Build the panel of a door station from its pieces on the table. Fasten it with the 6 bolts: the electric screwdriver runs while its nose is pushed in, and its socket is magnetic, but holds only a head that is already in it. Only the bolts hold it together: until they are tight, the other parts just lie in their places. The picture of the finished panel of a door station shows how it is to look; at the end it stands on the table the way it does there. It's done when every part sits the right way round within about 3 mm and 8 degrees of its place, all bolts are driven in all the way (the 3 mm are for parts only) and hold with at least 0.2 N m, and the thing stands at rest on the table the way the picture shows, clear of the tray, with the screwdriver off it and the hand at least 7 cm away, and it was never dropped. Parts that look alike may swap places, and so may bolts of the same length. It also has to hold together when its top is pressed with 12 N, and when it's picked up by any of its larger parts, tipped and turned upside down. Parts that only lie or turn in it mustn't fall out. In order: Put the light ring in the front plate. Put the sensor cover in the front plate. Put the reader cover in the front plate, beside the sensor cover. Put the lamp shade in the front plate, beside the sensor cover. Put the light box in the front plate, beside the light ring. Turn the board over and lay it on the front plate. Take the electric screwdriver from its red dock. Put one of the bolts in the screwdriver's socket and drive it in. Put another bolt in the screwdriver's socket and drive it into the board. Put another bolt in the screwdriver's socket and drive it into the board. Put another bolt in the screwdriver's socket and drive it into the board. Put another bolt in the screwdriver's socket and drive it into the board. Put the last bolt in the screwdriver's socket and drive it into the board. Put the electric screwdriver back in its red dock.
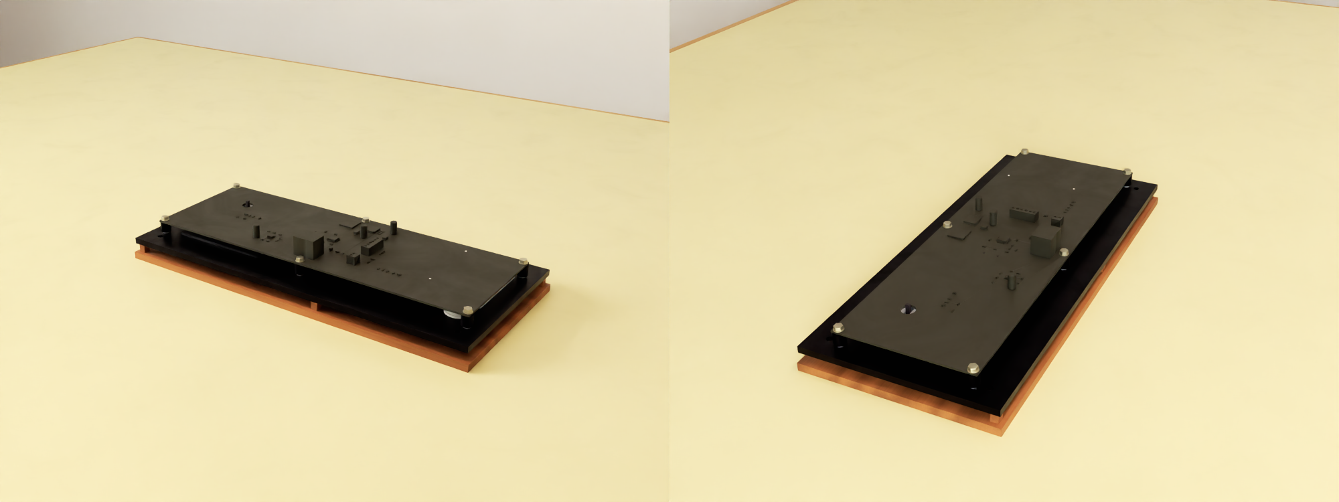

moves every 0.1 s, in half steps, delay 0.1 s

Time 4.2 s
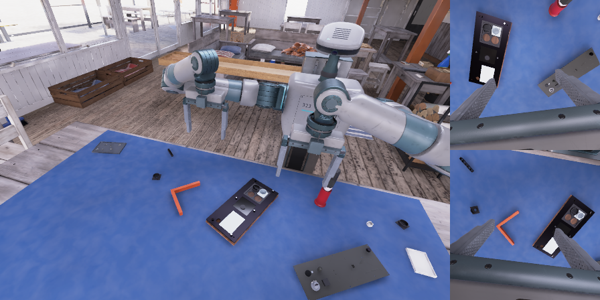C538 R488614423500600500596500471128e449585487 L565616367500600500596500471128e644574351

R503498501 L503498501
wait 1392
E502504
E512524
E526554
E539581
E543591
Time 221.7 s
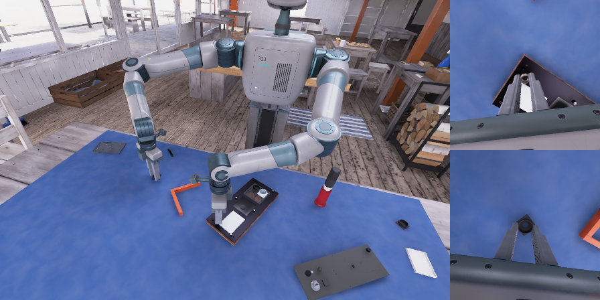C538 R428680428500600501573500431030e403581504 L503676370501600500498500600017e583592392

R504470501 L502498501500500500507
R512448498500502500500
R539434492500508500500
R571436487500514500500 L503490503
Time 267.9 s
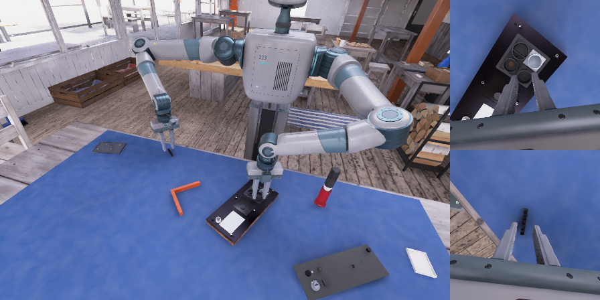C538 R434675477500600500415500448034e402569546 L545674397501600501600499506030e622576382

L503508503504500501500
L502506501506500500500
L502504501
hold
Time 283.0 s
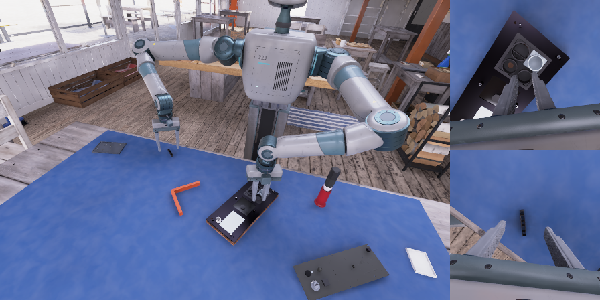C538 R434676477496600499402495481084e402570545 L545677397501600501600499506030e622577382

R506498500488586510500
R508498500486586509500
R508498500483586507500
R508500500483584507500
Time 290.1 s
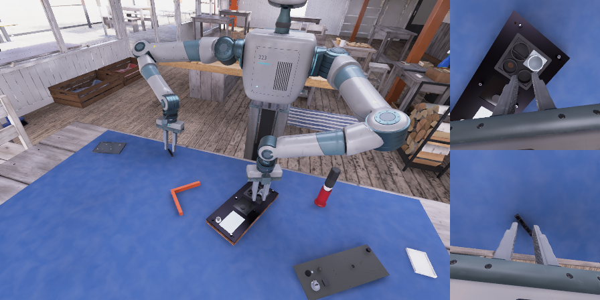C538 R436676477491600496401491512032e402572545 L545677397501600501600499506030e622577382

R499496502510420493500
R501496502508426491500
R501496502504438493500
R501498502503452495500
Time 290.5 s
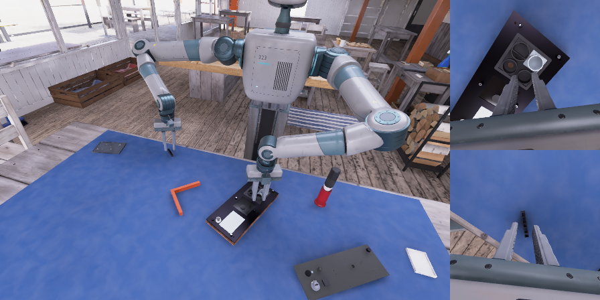C538 R435676477497600499406497466032e402570545 L545677397501600501600499506030e622577382

R502498501501468498500
R502498501501482498500
hold
hold
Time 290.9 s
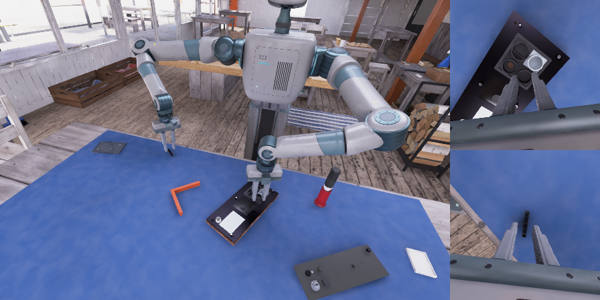C538 R435676477500600500414499449032e402570545 L545677397501600501600499506030e622577382

hold
hold
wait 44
R502498501500500500492
R502500499
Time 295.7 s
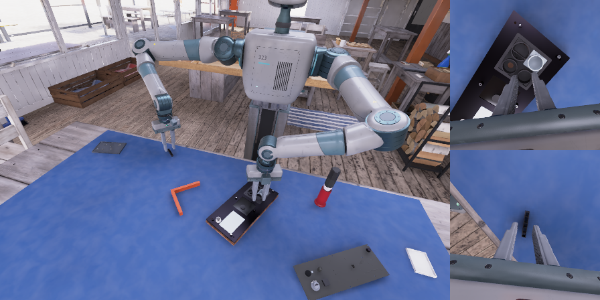C538 R435676477500600500414500448030e402570545 L545677397501600501600499506030e622577382

R504504499
R503508497
R503510497
R503510497
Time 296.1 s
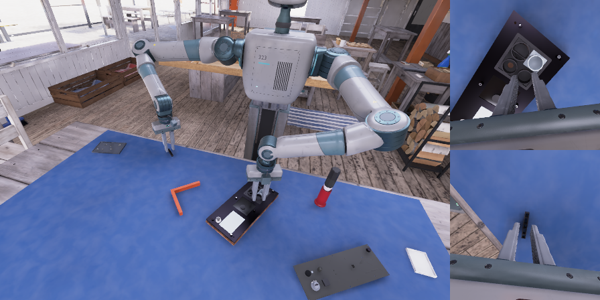C538 R435677476500600500414500448024e402571545 L545677397501600501600499506030e622577382

R504510499
R504510499
R502512501
R502512501
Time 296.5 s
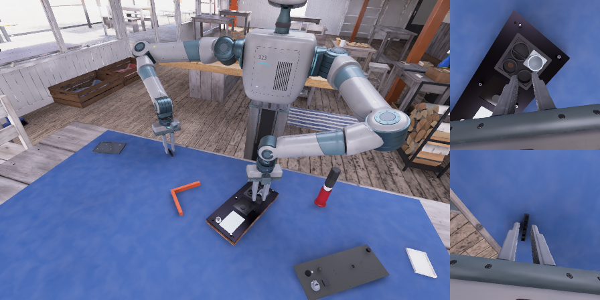C538 R435679476500600500414500448024e402573544 L545676397501600501600499506030e622577382

R502512501
hold
hold
hold
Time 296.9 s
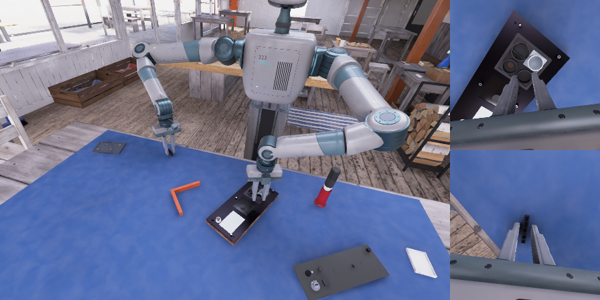C538 R435681476500600500414500448024e402574543 L545676397501600501600499506030e622577382

R502498501500500500484
hold
hold
hold
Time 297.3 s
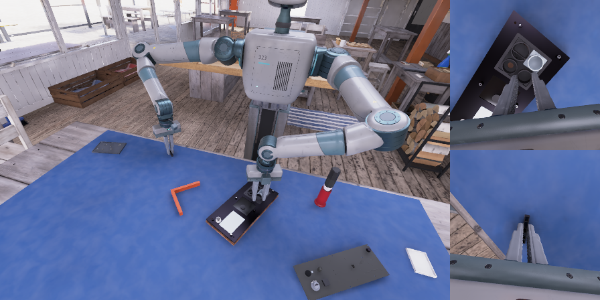C538 R436681476500600500414500448009e402574543 L545676397501600501600499506030e622577382

R501498502500500500497
R501498502500500500506
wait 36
R502492501 L502498501498500501514
R504472501 L502498501498500501507
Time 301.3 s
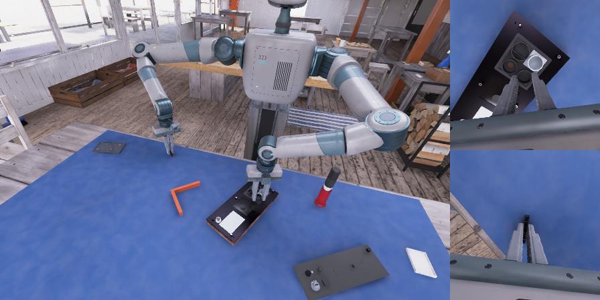C538 R435681476500600500414500448009e402574543 L545677397501600501600499506030e622577382

R510450493500498500500
R528436477
R550438458500496500500e497524461 L502492501
R573456438500494500500 L504470499
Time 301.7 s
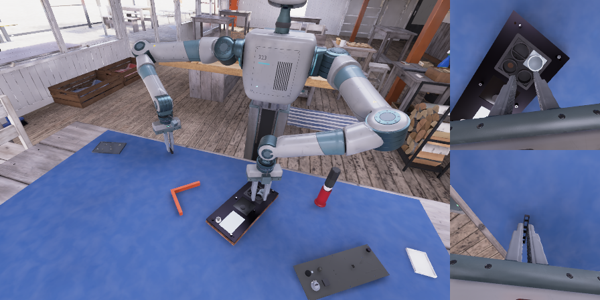C538 R438673474500600500415500448009e402573542 L545676397501600500600499506037e622577382

R587476427500492500500 L513450494500494500500
R596488423500490500500 L540442481500476500500
R597492422501490502500 L572450469500458500500
R599492421501492502500 L602468458500442500500e605474508
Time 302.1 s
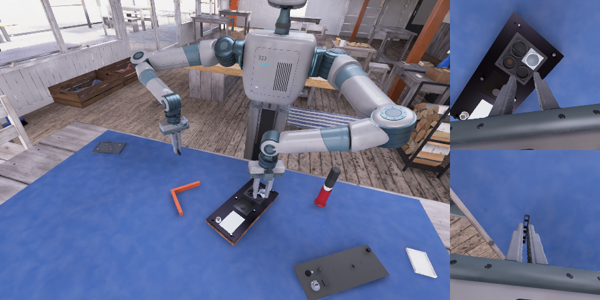C538 R452669461500600500417500444009e403588525 L548669395500600500599500514037e629572381

R600490423501492502500 L617484452500432500540
R597492422498492501500 L622496448500428500540
R597492422498492501500 L623498445500428500538
R595494423498492501500 L624500447500428500500
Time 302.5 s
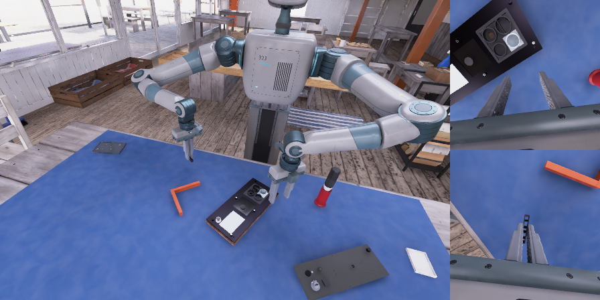C538 R469668447500600500420500440009e410602504 L568666386500600500586500552084e650570385

R598494424498492501500 L624498447500428500500e608494538
R597494422498492501500 L622500448499428498500
R595494423498490501500 L620500448499428498500
R595492421500490500500e574518381 L621500450499428498500
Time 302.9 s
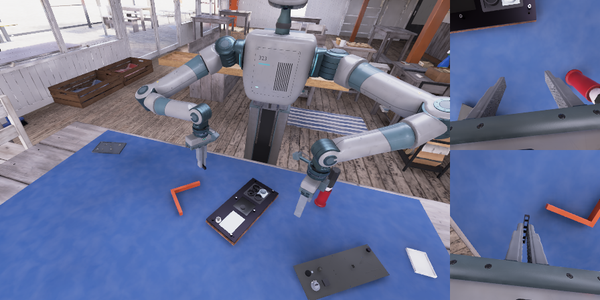C538 R485667434499600499423499436009e421611483 L589666377500600500556500583084e669569392

R595492423500492500500e570492380 L623500450498428501500
R597490422498492501500 L620498448498428501500
R597492422498492501500e574474385 L620498447498428499500
R595492423498492501500e575474391 L618498449499430498500
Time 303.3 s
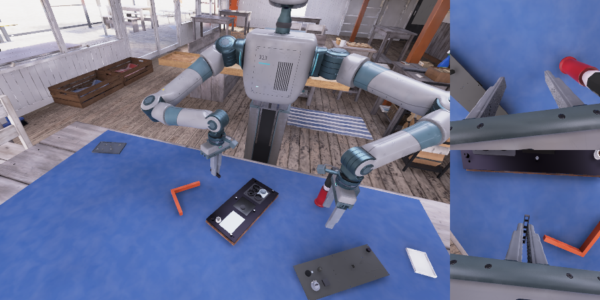C538 R502666420499600500427499432009e433610462 L610666368500600500516500599084e684568401

R593492421498492501500 L618498449499430498500
R594494423498492499500 L620500448499428498500
R594494423498492499500 L620500448499428498500e542496535
R590496426498492501500e593492429 L620500448498428499500
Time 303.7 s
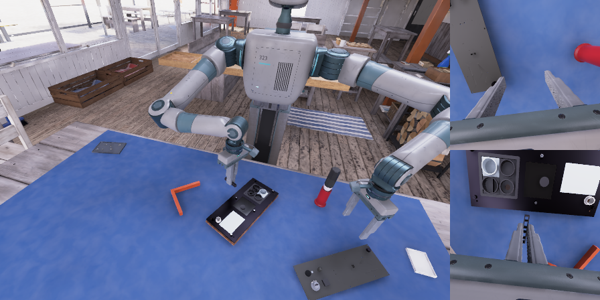C538 R519665406498600499430499428009e448607446 L631667359500600500473500596084e693568408

R580502434498492501500 L620500448498428501500e530498529
R562518450 L618496447498428501500
R541536469498496499500 L620500448499428498500
R519540486 L620498448499428498500
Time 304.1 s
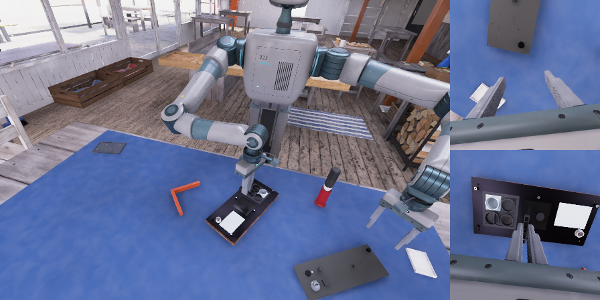C538 R532667395498600499433498426009e461607438 L652667349500600500435500576084e698568413

R505530494 L616498448499430498500
R500516500 L609500452498436499500
L596510458498444499500
L572528469498458499500
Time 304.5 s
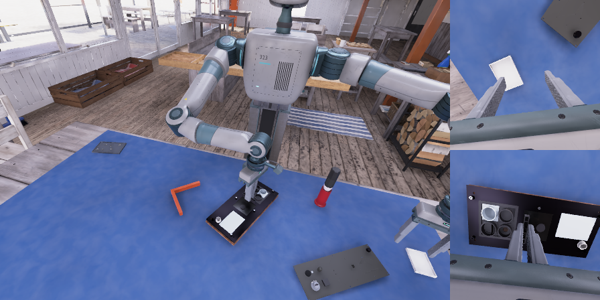C538 R533672393498600499434498425009e462609438 L671668340500600501410500543084e699569414

L545542482498472499500
L520542492
L506532498
Le488504487
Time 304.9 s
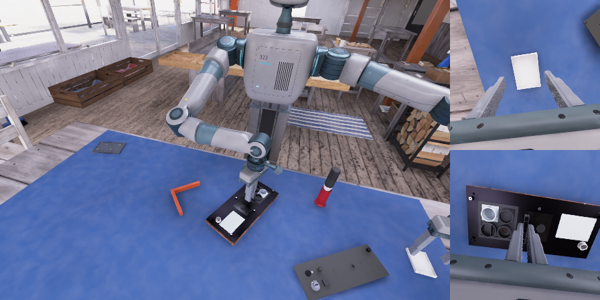C538 R534672393498600499434498425009e462609438 L679675337500600500404500528084e697573413

R499498502
hold
hold
hold
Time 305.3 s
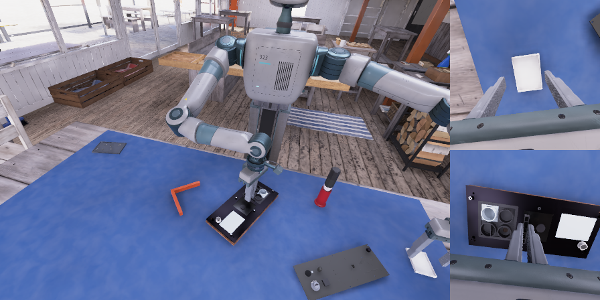C538 R534672393498600499434498425009e462609439 L679676337500600499404500528084e697572412

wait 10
R499500502
R498508501
R496516501
R496518501
R496516501
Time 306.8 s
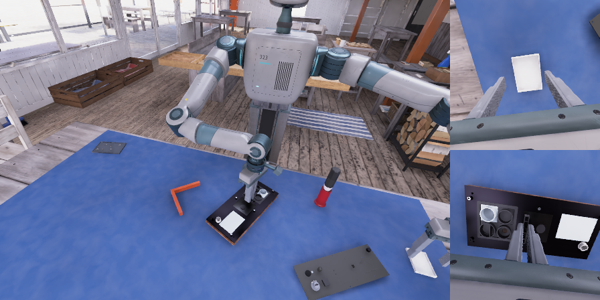C538 R533674393498600499434498425009e462610439 L679676337500600499404500528084e697572412

R499510502
R499508502
R501506502498500501500
hold
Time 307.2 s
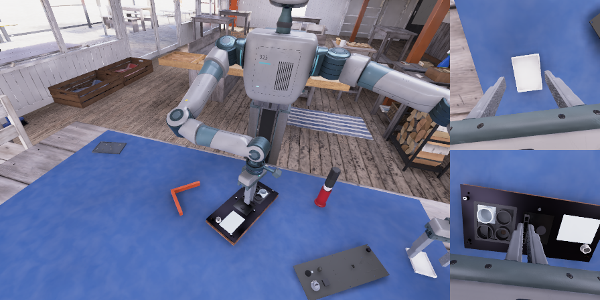C538 R533676393498600499434498425009e462611439 L679676337500600499404500528084e697572412

R499502502
R499500502
hold
hold
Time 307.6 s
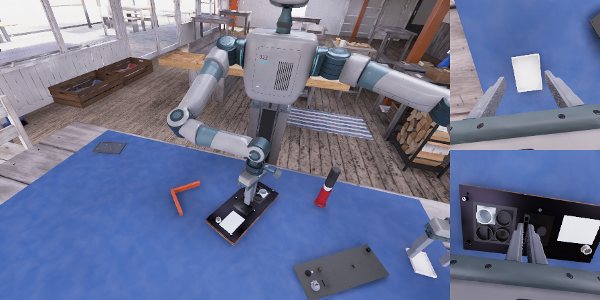C538 R533677393498600498434497425009e462611440 L679676337500600499404500528084e697572412

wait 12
R499498502501500502515
R499498502501500502507
hold
hold
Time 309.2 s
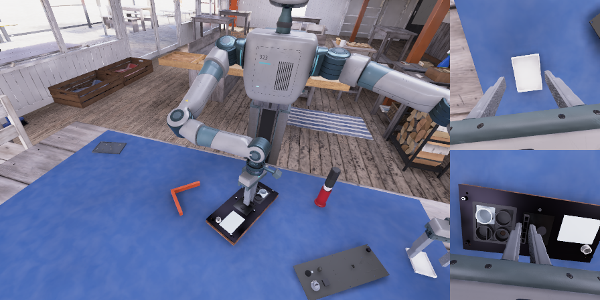C538 R533677393497600498434497425016e463611439 L679676337500600500404500528084e697572412

hold
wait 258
L499498502500500500490
L496502501
L492506500
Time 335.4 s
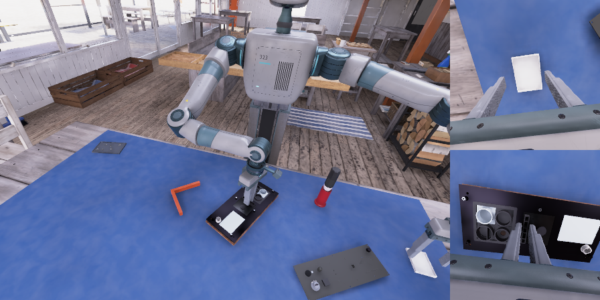C538 R533677393497600498434497425016e463611439 L679676337500600500404500528074e697572412

L490508501502500499500
L490508501
L492508500
L494510500
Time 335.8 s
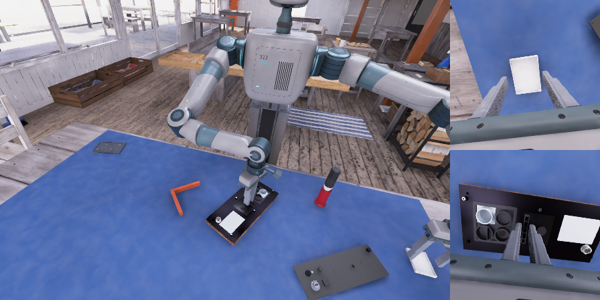C538 R533677393497600498434497425016e463611439 L678678336500600501404500528074e695573411

L496510501
L497510503
L499510504
L499508502
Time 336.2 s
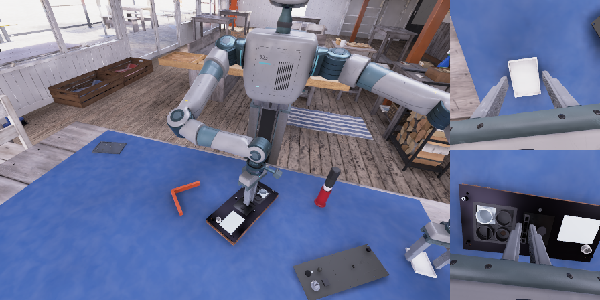C538 R533677393497600498434497425016e463611439 L677680336500600501404500528074e694574410

L499504502
hold
L499498502
L499498502500500500483
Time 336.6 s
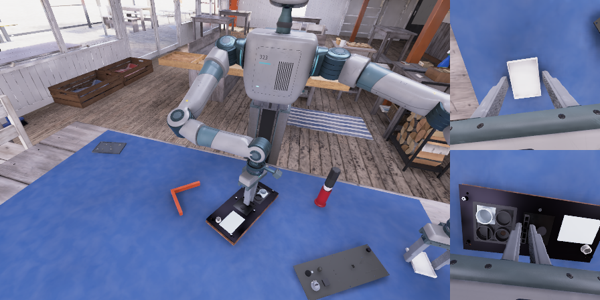C538 R533677393497600498434497425016e463611439 L677682336500600501404500528074e694575410

hold
hold
L499496502500500500497
hold
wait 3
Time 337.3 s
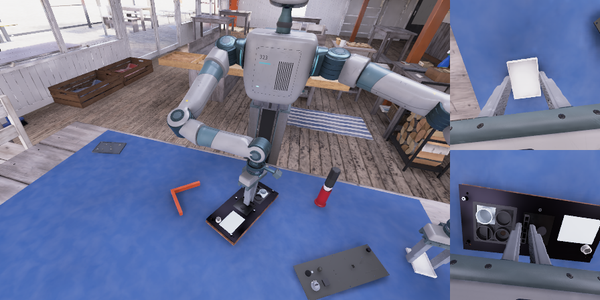C538 R533677393497600498434497425016e463611439 L677682336500600501404500528059e694575410

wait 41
R499496502 L499478502
R499492502 L499454502
R499476502499500498500 L497422503
R497458503 L489398505498504501500
R486438509496494487500 L465398509500520500500
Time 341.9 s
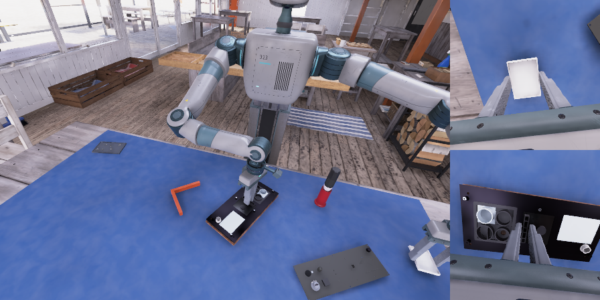C538 R533675393498600498434497425016e462609439 L677674336500600501404500528059e697570412

R470428520492488473500 L436414516500540500500
R448434528484480455500 L406444522500560500500
R432446538480474443540 L389470526500572500500
R425454542474470437540 L379488529500578500500e470494470
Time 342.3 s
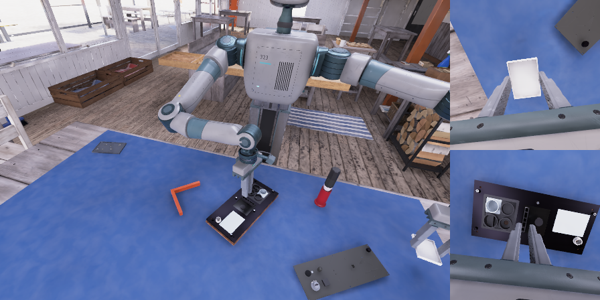C538 R528664396515599493440503420016e443608451 L666660338500600500414500551059e698566413

R424454544469468434540e358516679 L375498530502580499500
R422452545465470433540 L377502527500580500500e457500461
R420452546461472435540e397510690 L377504527500580500500
R417450542459476435520 L376502525501578502500e449500457
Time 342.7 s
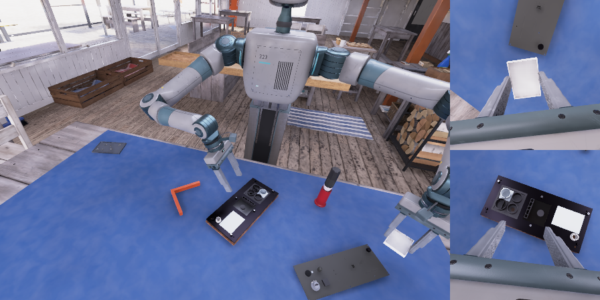C538 R515656403553583483459508409107e421609482 L645660343501600500448501585059e692566407

R417452542457480436500 L377506529501576502500
R416448538455482436500 L376500525501576502500
R414448539453486437500 L377502527500578500500
R417450536455488441500 L375502528500580500500
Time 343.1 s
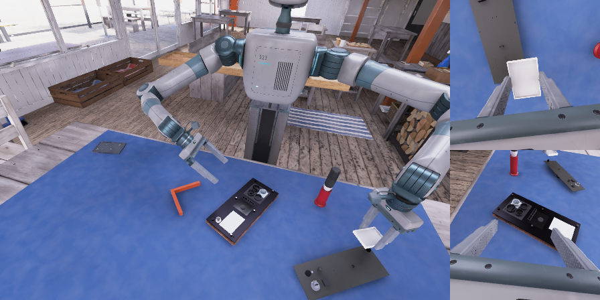C538 R501648411582552475472498404115e413611509 L624661347500600499492501600059e682566400

R421452535456492445500 L373502530500580500500e423502453
R430458532460494452500 L375500528501580502500
R440464529466496458500 L375500528501578502500
R453472525474498468500 L377502527501578502500
